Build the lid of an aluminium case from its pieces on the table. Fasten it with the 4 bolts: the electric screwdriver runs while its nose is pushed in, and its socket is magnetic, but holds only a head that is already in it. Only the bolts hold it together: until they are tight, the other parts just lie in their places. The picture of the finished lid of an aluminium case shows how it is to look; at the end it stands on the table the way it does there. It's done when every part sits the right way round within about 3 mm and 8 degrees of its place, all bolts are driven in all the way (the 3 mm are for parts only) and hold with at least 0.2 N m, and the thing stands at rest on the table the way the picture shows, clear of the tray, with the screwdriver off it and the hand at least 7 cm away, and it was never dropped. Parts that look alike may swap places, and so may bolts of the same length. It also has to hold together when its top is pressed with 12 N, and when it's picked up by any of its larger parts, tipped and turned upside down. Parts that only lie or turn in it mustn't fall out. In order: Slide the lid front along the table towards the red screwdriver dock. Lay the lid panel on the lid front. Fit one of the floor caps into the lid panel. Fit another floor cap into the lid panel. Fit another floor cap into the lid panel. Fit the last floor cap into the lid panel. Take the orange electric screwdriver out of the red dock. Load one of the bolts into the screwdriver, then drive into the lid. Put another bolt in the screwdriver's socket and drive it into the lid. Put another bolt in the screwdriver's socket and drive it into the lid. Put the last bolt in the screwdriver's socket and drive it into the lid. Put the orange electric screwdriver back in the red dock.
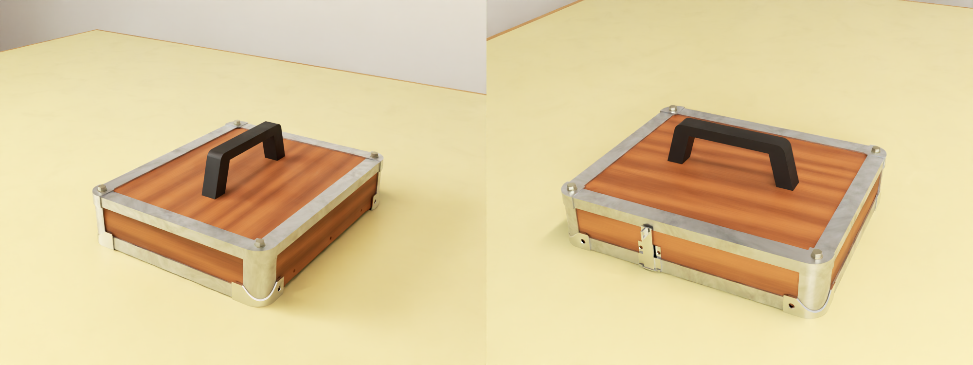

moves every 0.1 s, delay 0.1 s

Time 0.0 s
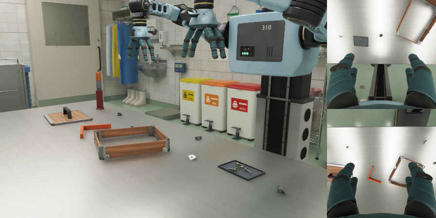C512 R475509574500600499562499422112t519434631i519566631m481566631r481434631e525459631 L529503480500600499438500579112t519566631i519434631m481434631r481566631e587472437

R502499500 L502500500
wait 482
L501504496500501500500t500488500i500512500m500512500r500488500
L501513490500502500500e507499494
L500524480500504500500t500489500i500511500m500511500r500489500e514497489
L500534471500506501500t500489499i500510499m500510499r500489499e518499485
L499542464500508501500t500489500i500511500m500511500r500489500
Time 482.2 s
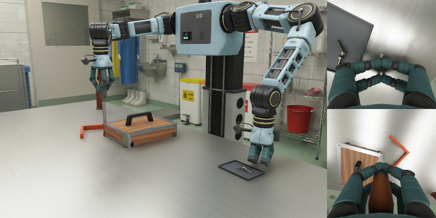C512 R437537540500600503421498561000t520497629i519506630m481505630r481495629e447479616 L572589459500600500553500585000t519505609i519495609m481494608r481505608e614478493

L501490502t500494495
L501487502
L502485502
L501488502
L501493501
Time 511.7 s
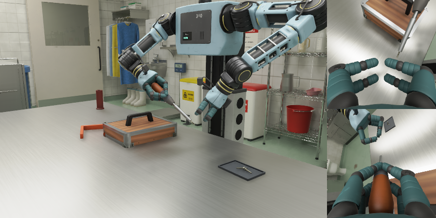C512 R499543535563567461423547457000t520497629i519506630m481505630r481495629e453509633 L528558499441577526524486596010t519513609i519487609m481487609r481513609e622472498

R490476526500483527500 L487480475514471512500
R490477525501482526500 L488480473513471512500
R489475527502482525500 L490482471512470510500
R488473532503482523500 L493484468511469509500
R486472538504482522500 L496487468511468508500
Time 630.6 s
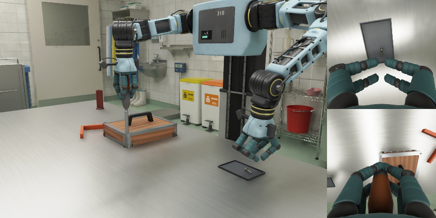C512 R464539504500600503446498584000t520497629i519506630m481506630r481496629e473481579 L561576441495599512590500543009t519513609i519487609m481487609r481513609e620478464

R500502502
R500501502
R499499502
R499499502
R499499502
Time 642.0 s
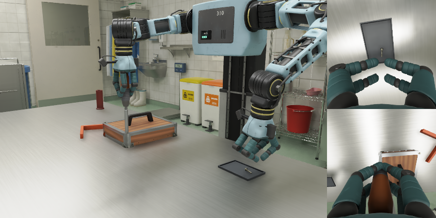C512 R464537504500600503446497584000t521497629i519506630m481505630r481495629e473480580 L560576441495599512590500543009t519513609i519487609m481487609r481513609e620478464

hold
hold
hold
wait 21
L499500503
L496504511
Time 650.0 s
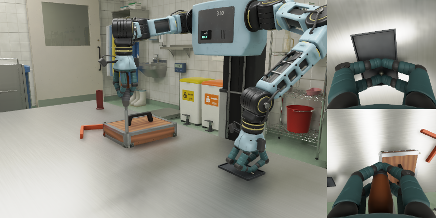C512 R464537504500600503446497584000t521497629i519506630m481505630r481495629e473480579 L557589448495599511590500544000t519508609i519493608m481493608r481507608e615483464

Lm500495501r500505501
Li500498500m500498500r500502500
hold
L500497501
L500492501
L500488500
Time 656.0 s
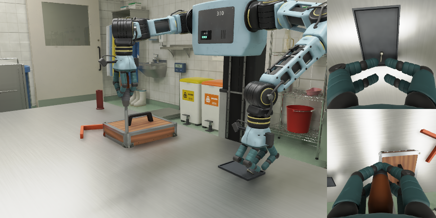C512 R464537504500600503446497584000t521497629i519506630m481505630r481495629e473480579 L562585440500600501587499550010t519513609i519487609m481487609r481513609e616480463

L501509501
L501506501
L500504501
L500503501
Li500499500
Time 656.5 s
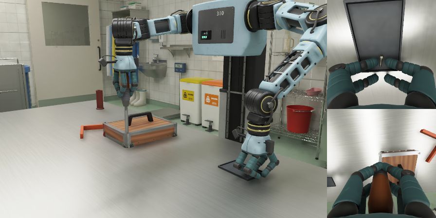C512 R464537504500600503446497584000t521497629i519506630m481505630r481495629e473480579 L562589440500600501587500550009t519513609i519487609m481487609r481513609e614483463

hold
L500502501i500499501
Lt500496501i500504501m500504500r500495500
Lm500505500
Lt500496501i500504501r500495500
Lt500496501i500504501m500505500r500495500
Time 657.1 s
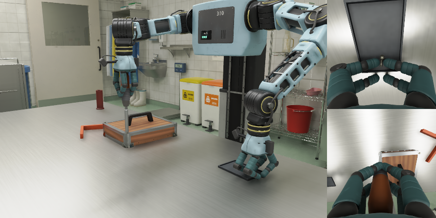C512 R464537504500600503446497584000t521497629i519506630m481505630r481495629e473480579 L562590440500600501587500550003t519510608i519490608m481489609r481510609e614483463

L501501502t500496501i500504501m500505500r500495500
Lt500501501i500500501m500501500r500499500
L501500502t500500499i500502498m500503497r500497497
L500500502
Lt500497499i500504498m500504497r500496497
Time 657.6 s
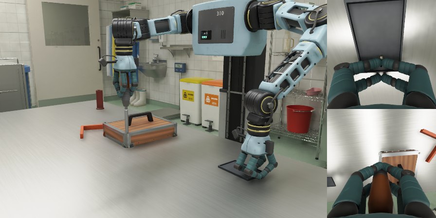C512 R464537504500600503446497584000t521497629i519506630m481505630r481495629e473480579 L562590440500600501587500550000t519507608i519493608m481493609r481506609e614483463

Li500503499
L500498502
hold
hold
L500499502t500499500i500503499
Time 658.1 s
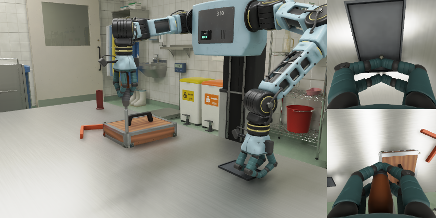C512 R464537504500600503446497584000t521497629i519506630m481505630r481495629e473480579 L562589440500600501587500550000t519505608i519494608m481494608r481506608e614483463

hold
L500498502
hold
Li500503498m500504498r500496498
Lt500498498i500504497m500505497r500495497
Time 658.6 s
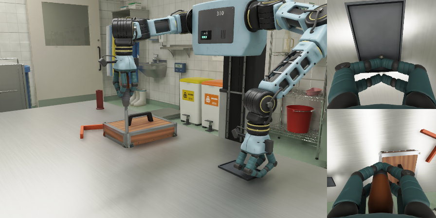C512 R464537504500600503446497584000t521497629i519506630m481505630r481495629e473480579 L561589440500600501587500550000t519505608i519494608m481494608r481506608e614482463

L501498501t500497498
Li500505497m500506496r500494496
Lt500497498i500505496
Lt500496497i500506495m500507495r500493495
Li500507495m500508495r500492495
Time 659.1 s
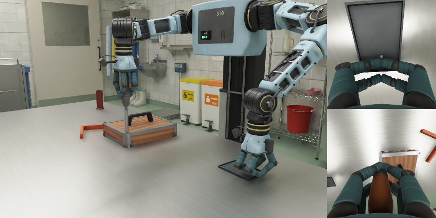C512 R464537504500600503446497584000t521497629i519506630m481505630r481495629e473480579 L562589440500600501587500550000t519505608i519495608m481494608r481505608e615482463

hold
L500499501t500495496i500508494m500509494r500491494
Lm500509493r500491493
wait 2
L500497501
L500496501
L500493501
L500491502
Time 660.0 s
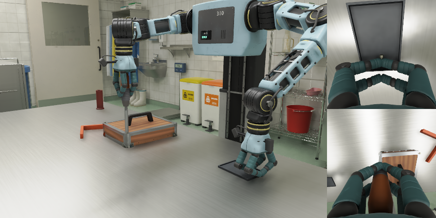C512 R464537504500600503446497584000t521497629i519506630m481505630r481495629e473480579 L561588440500600500587500550000t519505608i519495608m481494608r481505609e615482463

L500488502i500508494
L500486501
L500489501
L500493501
hold
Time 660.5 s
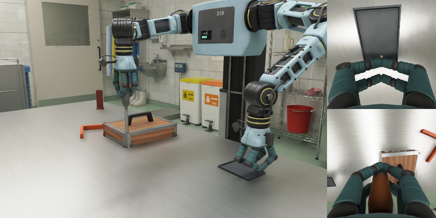C512 R464537504500600503446497584000t521497629i519506630m481505630r481495629e473480579 L561584440500600500587500550000t519505608i519495608m481494608r481505609e617480464

hold
hold
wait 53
R501495502 L495498505501500501500
R501490503 L487496512503499502500
R503487503497502498500 L475493520506498505500
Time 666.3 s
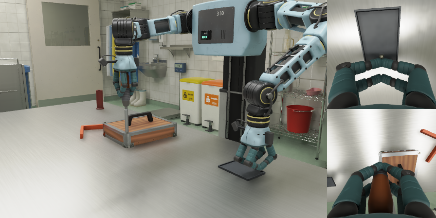C512 R464536504500600503446497584000t521497629i519506630m481505630r481495629e473479580 L560583441499600502586500550000t519505608i519495608m481494608r481505609e617480464

R506489504494504496500 L464491528508496507500e486500497
R512496505489507491500 L456488534510495508500
R517504505485509486500 L452486538511495509500
R521510507481512481500 L451486540512496509500
R524512510480513478500 L451487539513496509500t500497498i500504497m500506496r500494496
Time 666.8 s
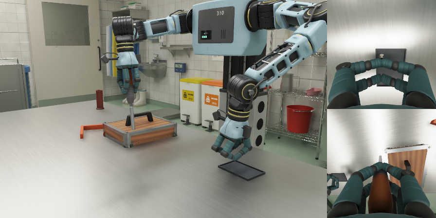C512 R469536505513598486456518588000t521497629i519506630m481505630r481496629e467484590 L542579455488598515583502556000t519505608i519495608m481494608r481505609e610481462

R526513512479513476500 L451488537513496509500t500498499i500502499m500504498r500496498
R527512512480513475500 L452487537513495509500e475507499
R526513511480512475500 L457488534511496508500
R525514510481512474500 L466490529509497506500
R525515510482511473500 L478493520506498504500
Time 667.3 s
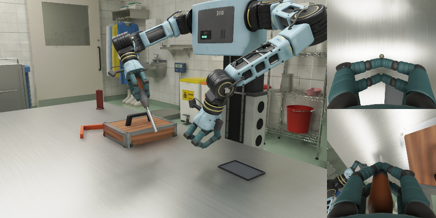C512 R481541508539580454485554583000t521497629i519506630m481505630r481496629e465498610 L522574470476592531579500561000t519505608i519495608m481494609r481505609e601484462

R525516510482510472500 L489496511
R524516508483509472500
R523517506484508474500
R521516499488506480500
R520515491493504488500
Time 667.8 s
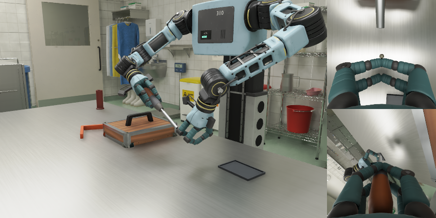C512 R491548510556548433519572567000t521497629i519506630m481505630r481496629e473512622 L519573473474591533579500562000t519505608i519495608m481494609r481505609e600484462

R515511489
R510506492
R505502498500500500500
hold
hold
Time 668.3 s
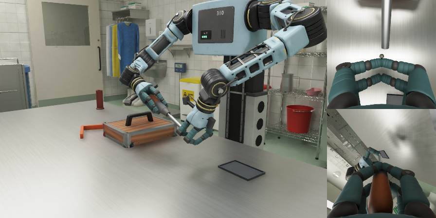C512 R495551506558544431523572565000t521497629i519506630m481505630r481496629e476515620 L519573473474591533579500562000t519505608i519495608m481494609r481505609e600484462

L500499501
R500499501
hold
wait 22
R501500497
R501502494
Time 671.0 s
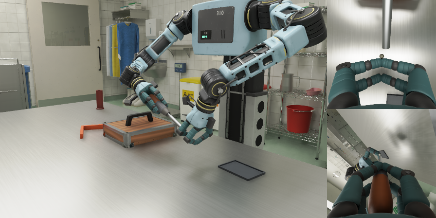C512 R495551506558544431523572565000t521497629i519506630m481505630r481496629e476515620 L519573473474591533579500562000t519505608i519495608m481494609r481505609e600484462

R502503492
R502502494
R502501496
R502500497
R503500498
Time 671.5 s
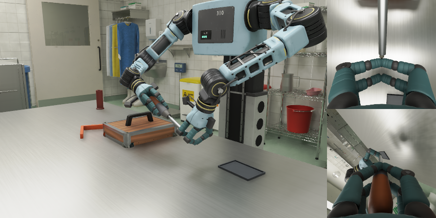C512 R496553503558544431523572565000t521497629i519506630m481505630r481496629e477516616 L519573473474591533579500562000t519505608i519495608m481494609r481505609e600484462

R503500498499500501500
R503501499496497505500 Li500503498r500495496
R502501499492494510500 L500498502m500505496
R501500500489492513500 Lt500497498i500504497m500506496r500494496
R500500501488491514500 L500498502t500497497i500505496m500507495r500494495
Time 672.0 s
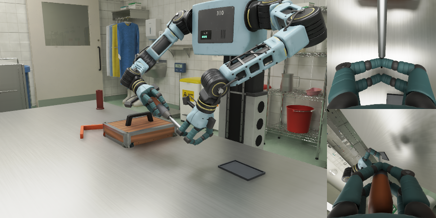C512 R496553502557545431513578561000t521497629i519506630m481505630r481496629e477516616 L519573473474591533579500562000t519505609i519495608m481494609r481505609e600484462

R500500501488491515500 Lt500496497r500493495
R500500501488491515500 Li500506495m500508494r500492494
R501499501488491515500 Lt500495496i500507495
R501499501488491515500 Lm500509493r500491493
R500499501487491515500 Li500508494
